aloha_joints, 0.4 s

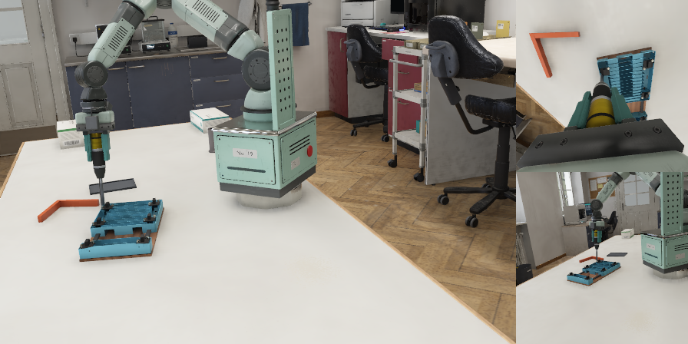R joints -12 45 37 105 -29 38 -59, 364 299 940, -5 13 -99, -85 -53 -2, 34. Camera -783 1411 1347, 48 -83 -30, -87 -48 -6
[-0.205, 0.789, 0.645, 1.827, -0.514, 0.656, -1.035, 0.36]

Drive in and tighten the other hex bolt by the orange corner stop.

[-0.208, 0.792, 0.643, 1.826, -0.516, 0.654, -1.034, 0.00]
